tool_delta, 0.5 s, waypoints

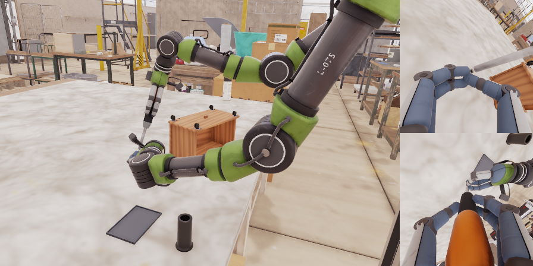R -159 286 947, -23 89 -39, 24 -33 -91, 19, tips 0 -18 145, 12 19 146, -12 18 146. L -191 423 888, -48 42 77, 59 -49 64, 0, tips 0 3 129, 12 -3 130, -12 -4 131. Base. Camera 565, 1 35 94, 100 -4 0

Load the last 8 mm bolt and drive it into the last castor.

R499500505500501493486t500520491i500483493m500483493 L500501500500500500501t500498499i500501498m500503498 B500500500
